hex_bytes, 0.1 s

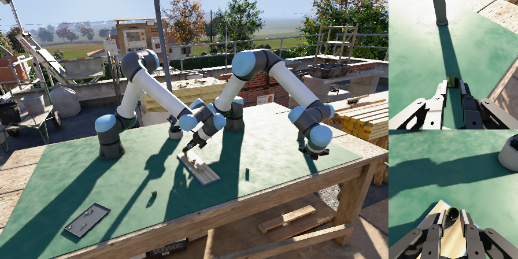R -73 628 1085, -64 71 31, 44 1 90, 26. L 558 603 933, 30 71 64, 91 -1 -41, 19. Camera 676, -2 43 90, 100 5 0

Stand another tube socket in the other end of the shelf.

8068007E1800800800B08800800800800800800FFF
